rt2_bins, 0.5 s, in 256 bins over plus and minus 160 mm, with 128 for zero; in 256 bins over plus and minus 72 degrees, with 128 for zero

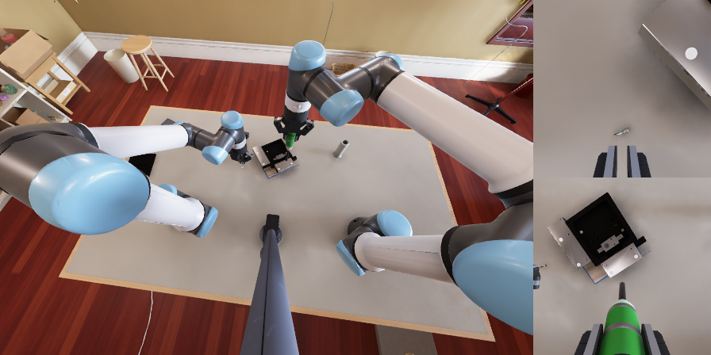R 318 -32 321, 2 0 -100, 0 -100 0, 31. L 334 186 73, 0 0 -100, -21 -98 0, 8. Camera -100 7 842, 42 5 -91, 12 -99 0

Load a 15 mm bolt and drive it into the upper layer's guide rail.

0 128 128 128 128 128 128 254 127 130 122 128 128 204 228
